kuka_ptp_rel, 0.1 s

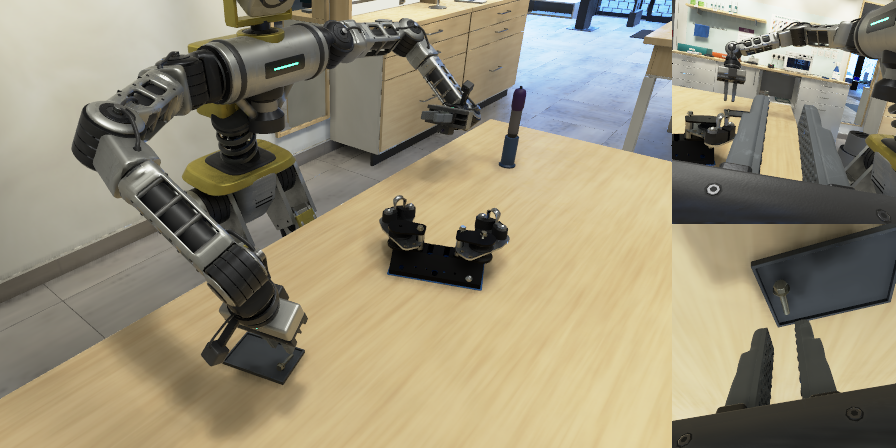R joints 95 58 -123 65 -49 73 69, 465 -387 62, -10 42 -90, -97 -25 -1, 18. L joints 42 87 -81 92 11 95 -132, 300 312 205, 0 -96 26, -100 -1 -4, 24. Torso joints 365. Base. Camera 919 -796 638, -55 66 -51, 77 64 0

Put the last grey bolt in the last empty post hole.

R: PTP_REL {A1 -0.79, A2 -0.40, A3 0.10, A4 -0.67, A5 0.28, A6 -0.32, A7 -0.47}
L: PTP_REL {A1 0.02, A2 -0.07, A3 0.01, A4 -0.06, A5 -0.01, A6 -0.03, A7 0.06}
